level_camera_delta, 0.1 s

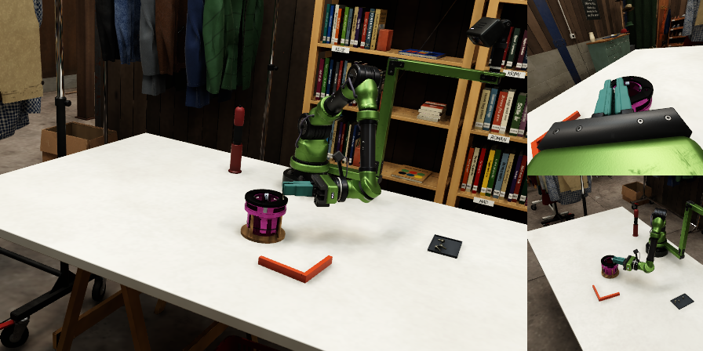R 109 493 1367, -99 2 -16, -16 0 99, 8. Camera 633, 3 32 95, 100 -9 0

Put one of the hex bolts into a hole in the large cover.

R500502501500500500492
